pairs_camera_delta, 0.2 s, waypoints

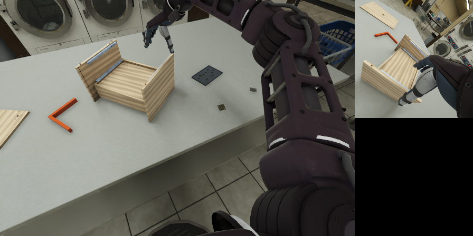R -63 -238 562, 0 62 78, -91 -33 26, 81, tips 13 -10 103, 17 86 105, 4 88 105, -10 86 103, -24 84 88. Base. Head -26 51. Camera 561, 0 -62 -78

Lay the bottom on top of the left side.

position x=+0 y=+0 z=+0 thumb thumb_x=+0 thumb_y=-1 thumb_z=+0 index index_x=+0 index_y=+3 index_z=-2 middle middle_x=+0 middle_y=+1 middle_z=+0 ring ring_x=+0 ring_y=+4 ring_z=-1 little little_x=+1 little_y=+4 little_z=-3 | head pan=+0.1 tilt=+0.0
